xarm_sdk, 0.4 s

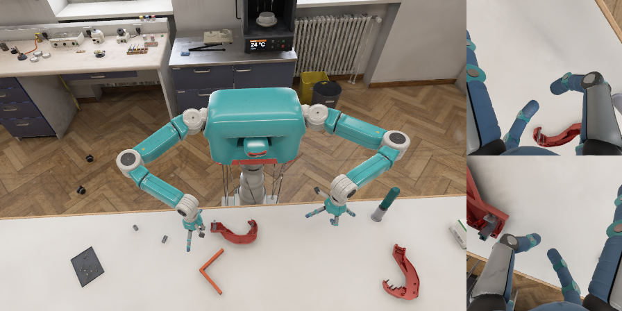R 407 -278 825, -3 0 -100, -20 -98 0, 17, tips 0 -15 124, 96 0 108, 0 15 124, -93 0 112. L 406 298 910, 0 0 -100, -100 -1 0, 25, tips 0 19 111, 97 0 108, 0 -19 111, -94 0 111. Base. Camera 962 -74 1930, -67 -2 -74, 1 100 -4
right.set_servo_cartesian([406.7, -277.6, 824.7, 179.9, 1.7, -11.8])
right.set_gripper_position(114)
right.move_thumb(0.0, -15.4, 123.5)
right.move_index(95.9, 0.0, 108.4)
right.move_middle(0.0, 14.9, 123.6)
right.move_ring(-92.7, 0.0, 111.6)
left.set_servo_cartesian([406.1, 297.7, 910.1, -179.9, 0.0, -89.7])
left.set_gripper_position(165)
left.move_thumb(0.0, 18.9, 111.1)
left.move_index(96.7, 0.0, 108.1)
left.move_middle(0.0, -19.0, 111.2)
left.move_ring(-93.7, 0.0, 110.8)
base.move(0.0, 0.0, 0.0)

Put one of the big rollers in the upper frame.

right.set_servo_cartesian([421.0, -362.8, 823.0, 179.7, 0.8, -15.8])
right.set_gripper_position(115)
right.move_thumb(0.0, -14.7, 123.6)
right.move_index(95.3, 0.0, 108.8)
right.move_middle(0.0, 14.8, 123.6)
right.move_ring(-95.4, 0.0, 109.0)
left.set_servo_cartesian([405.9, 297.5, 910.3, -179.8, 0.1, -89.7])
left.set_gripper_position(163)
left.move_thumb(0.0, 19.1, 110.8)
left.move_index(96.9, 0.0, 108.4)
left.move_middle(0.0, -19.0, 111.0)
left.move_ring(-96.7, 0.0, 107.9)
